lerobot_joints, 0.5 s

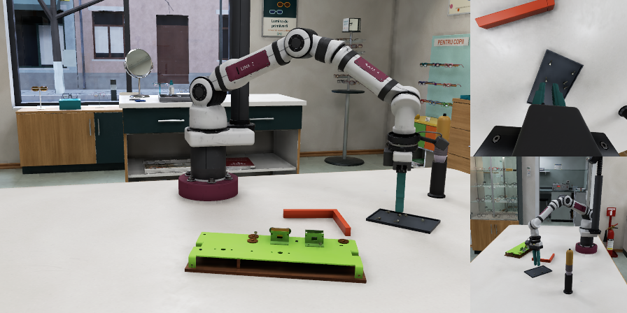R joints -46 59 64 -154 -67 2, 347 394 46, -8 7 -99, -85 52 10, 14. Camera 1318 -231 385, -95 22 -20, 23 97 1
{"j1.pos": -45.8, "j2.pos": 59.5, "j3.pos": 63.7, "j4.pos": -154.4, "j5.pos": -67.1, "j6.pos": 2.0, "grip.pos": 18}

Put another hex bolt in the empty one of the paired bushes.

{"j1.pos": -40.2, "j2.pos": 53.8, "j3.pos": 76.7, "j4.pos": -139.2, "j5.pos": -54.8, "j6.pos": 11.6, "grip.pos": 44}
